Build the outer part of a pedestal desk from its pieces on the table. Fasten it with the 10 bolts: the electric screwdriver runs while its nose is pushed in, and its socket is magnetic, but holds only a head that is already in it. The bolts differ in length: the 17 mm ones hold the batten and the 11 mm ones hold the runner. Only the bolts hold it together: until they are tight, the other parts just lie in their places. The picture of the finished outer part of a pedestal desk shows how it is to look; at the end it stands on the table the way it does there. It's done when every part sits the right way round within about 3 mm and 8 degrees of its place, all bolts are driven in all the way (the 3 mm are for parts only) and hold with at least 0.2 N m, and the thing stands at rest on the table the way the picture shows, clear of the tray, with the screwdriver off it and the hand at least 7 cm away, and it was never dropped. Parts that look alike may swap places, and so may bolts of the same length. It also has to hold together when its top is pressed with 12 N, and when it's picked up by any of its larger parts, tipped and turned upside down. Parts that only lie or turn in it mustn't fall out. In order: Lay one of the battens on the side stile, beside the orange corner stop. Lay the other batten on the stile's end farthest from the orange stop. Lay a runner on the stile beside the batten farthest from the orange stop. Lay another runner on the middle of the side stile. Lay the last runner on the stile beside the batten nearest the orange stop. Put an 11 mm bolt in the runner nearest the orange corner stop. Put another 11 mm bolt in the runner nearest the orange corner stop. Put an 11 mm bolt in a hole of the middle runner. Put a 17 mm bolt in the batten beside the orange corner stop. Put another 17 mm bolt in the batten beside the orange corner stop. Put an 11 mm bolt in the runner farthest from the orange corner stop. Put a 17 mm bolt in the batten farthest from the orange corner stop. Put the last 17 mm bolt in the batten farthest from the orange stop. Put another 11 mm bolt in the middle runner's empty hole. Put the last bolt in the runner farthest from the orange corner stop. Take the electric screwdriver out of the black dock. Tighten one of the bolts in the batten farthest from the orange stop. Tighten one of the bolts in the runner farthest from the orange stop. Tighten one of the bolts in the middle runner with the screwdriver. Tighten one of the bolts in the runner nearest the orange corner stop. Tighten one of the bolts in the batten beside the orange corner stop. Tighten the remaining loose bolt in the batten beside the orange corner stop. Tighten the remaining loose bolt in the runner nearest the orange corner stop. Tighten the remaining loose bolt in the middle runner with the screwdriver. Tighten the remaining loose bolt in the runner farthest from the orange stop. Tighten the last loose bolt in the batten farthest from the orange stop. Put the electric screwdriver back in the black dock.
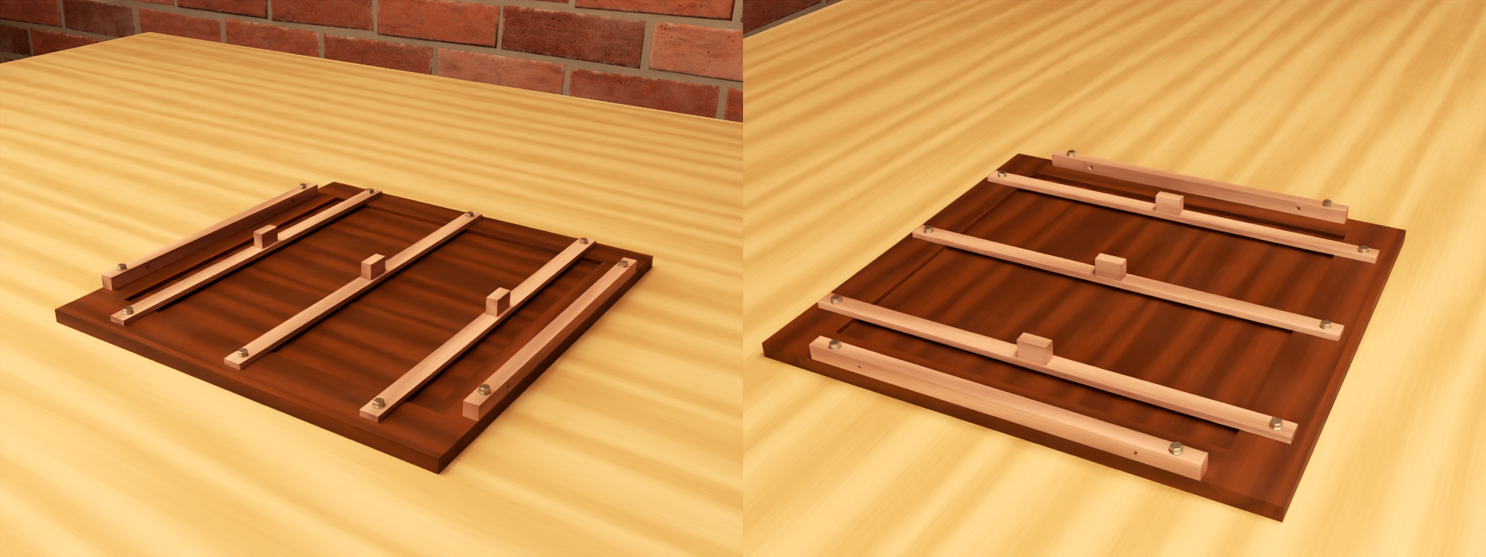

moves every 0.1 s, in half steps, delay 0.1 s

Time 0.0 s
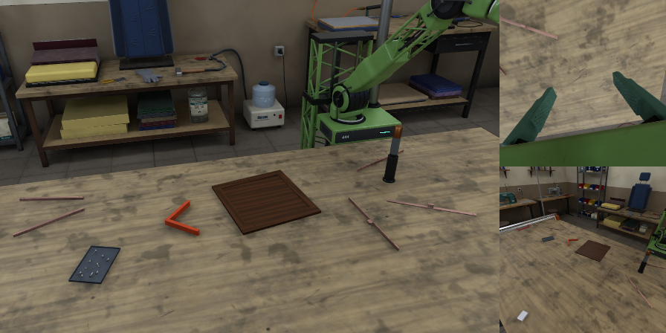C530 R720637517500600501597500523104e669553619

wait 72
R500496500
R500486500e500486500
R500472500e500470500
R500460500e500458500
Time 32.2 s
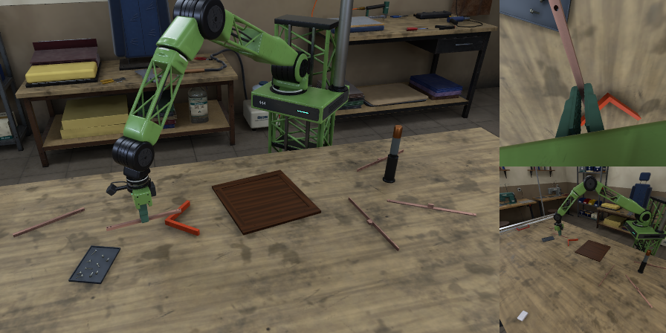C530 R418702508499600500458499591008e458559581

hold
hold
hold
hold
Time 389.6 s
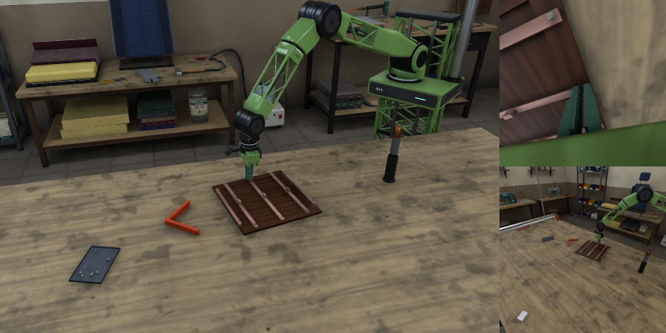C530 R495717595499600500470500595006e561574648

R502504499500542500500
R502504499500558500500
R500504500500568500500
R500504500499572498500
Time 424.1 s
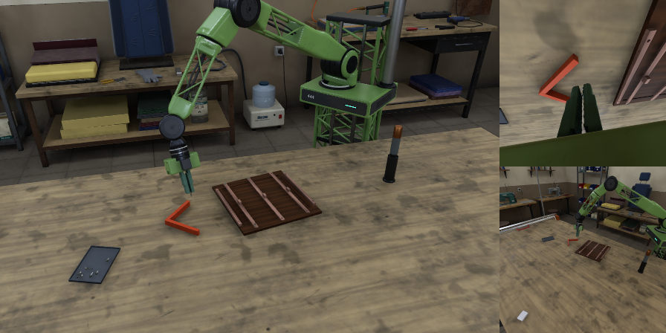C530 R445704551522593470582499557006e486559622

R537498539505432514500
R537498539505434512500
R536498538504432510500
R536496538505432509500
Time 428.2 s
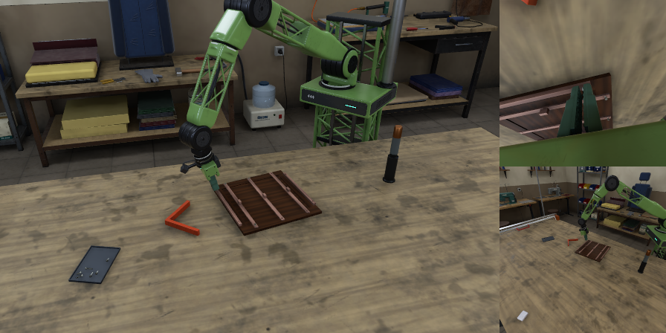C530 R465713572523597510460500592006e495557614

R500508500505500503500
R500508500505500503500
R500506500505500503500
R500506500505500503500
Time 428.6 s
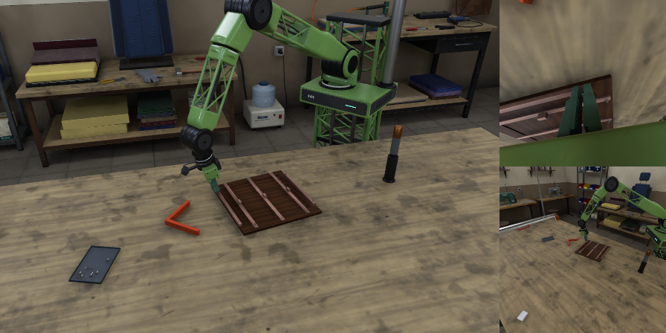C530 R465715572522597513461496592006e496559613

R500506500504500502500
R500500500499500498500
R502500499
hold
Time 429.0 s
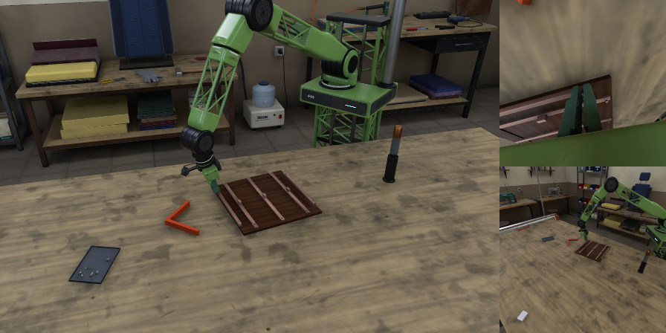C530 R465715572521597516461494592006e496560612

R500500500
hold
hold
R501500502500500500514
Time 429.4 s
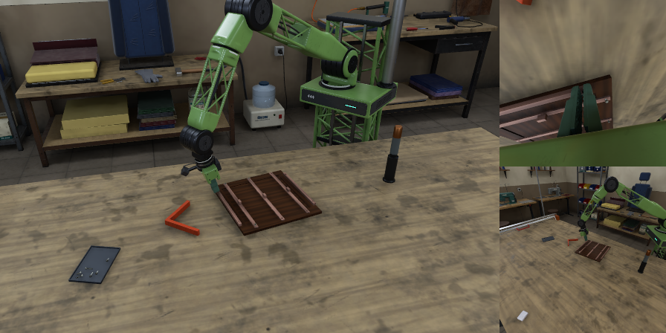C530 R465715572521597515461494592006e496559612

R503500500501500502507
hold
R499500498500500500500
hold
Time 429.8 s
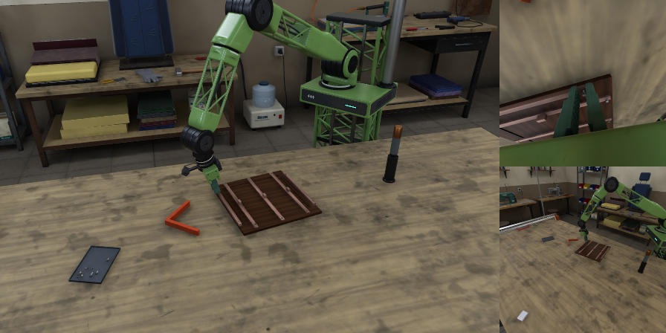C530 R466715572520597515461494592014e496559612

R500500500497500503500
R503500500495500507500
R501498502492500512500
R501500502486500518500
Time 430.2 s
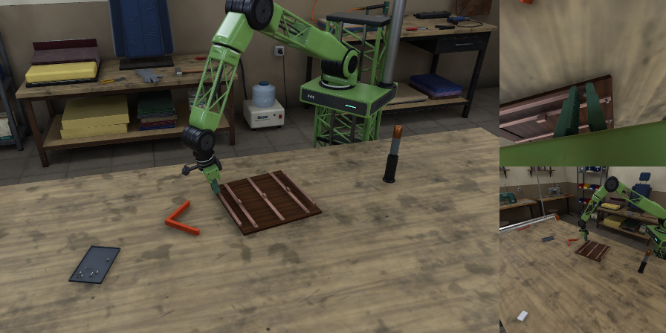C530 R466715572518597514461495592013e497558612

R503500500484498522500
R503500500484498522500
R502500499488500516500
R498500501492500509500
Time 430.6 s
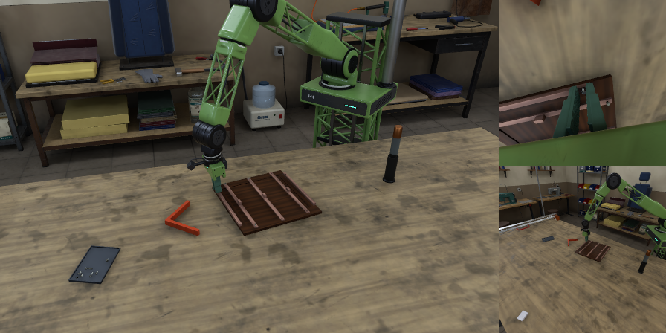C530 R466715572504600504460498592013e501552614

R498500501497500505500
hold
hold
R500502500
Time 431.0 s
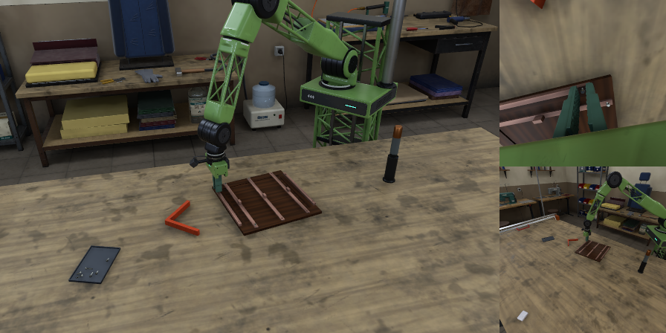C530 R466715573499600500461500592013e502550614

R500502500500500500487
R500500500
hold
hold
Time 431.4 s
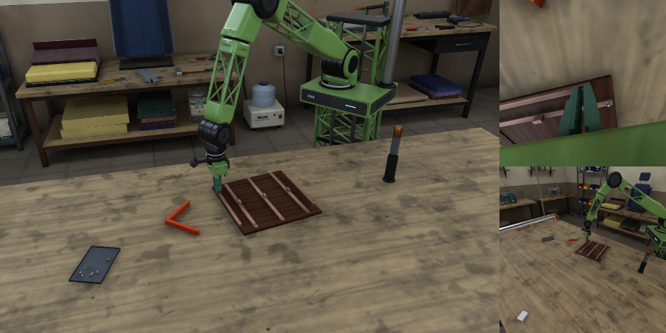C530 R466716573499600500461500592007e502550614

hold
hold
R500500500500494500500
R500500500498482501500
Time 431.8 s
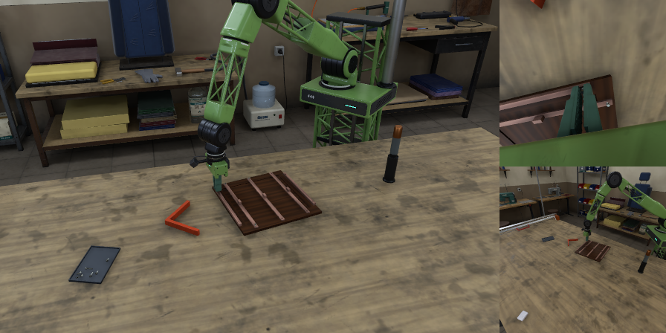C530 R466715573499600500460500592006e502550614

R502500499498472501500
R502500499500468500500
R500502500500474500500
R500504500
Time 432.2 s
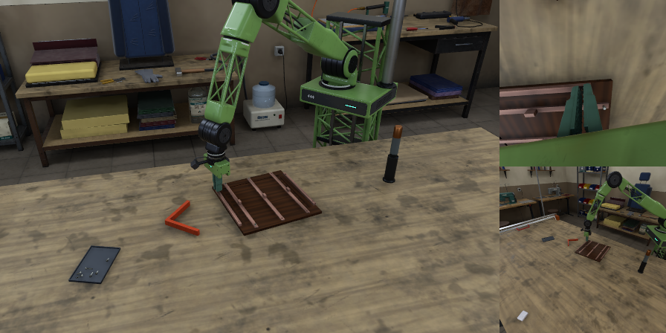C530 R466715572499600499443500582006e502550614

hold
R502504499
R503504500500500500500
R501504502
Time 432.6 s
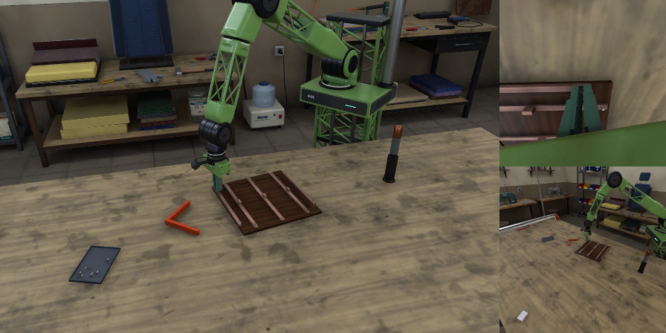C530 R466715572499600499440500580006e502550614

hold
R498504501
R497504500
hold
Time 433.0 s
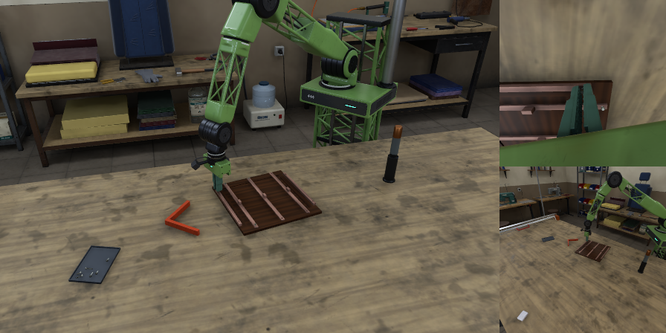C530 R466715573499600499440500580006e502550614

R499504498
R502502499
hold
R502504499
hold
